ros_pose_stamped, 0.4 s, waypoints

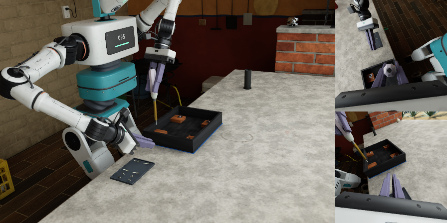R 426 -253 70, 19 82 -54, 83 -43 -36, 9. L 343 -87 224, -8 -43 -90, -98 21 -1, 28. Base. Camera 1050 -1151 637, -48 80 -38, 87 49 -5
right_pose: {position: {x: 0.4264, y: -0.2535, z: 0.0704}, orientation: {x: -0.790, y: -0.385, z: -0.300, w: 0.371}}
right_gripper: {position: 0.0085}
left_pose: {position: {x: 0.3435, y: -0.0868, z: 0.2238}, orientation: {x: 0.612, y: -0.758, z: 0.146, w: 0.172}}
left_gripper: {position: 0.0281}
base: {forward: 0.0000, left: 0.0000, turn_left: 0.000}

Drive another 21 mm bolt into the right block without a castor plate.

right_pose: {position: {x: 0.4251, y: -0.2907, z: 0.0631}, orientation: {x: -0.911, y: -0.271, z: -0.153, w: 0.270}}
right_gripper: {position: 0.0093}
left_pose: {position: {x: 0.3327, y: -0.0778, z: 0.1991}, orientation: {x: 0.612, y: -0.759, z: 0.142, w: 0.172}}
left_gripper: {position: 0.0000}
base: {forward: 0.0000, left: -0.0001, turn_left: 0.000}
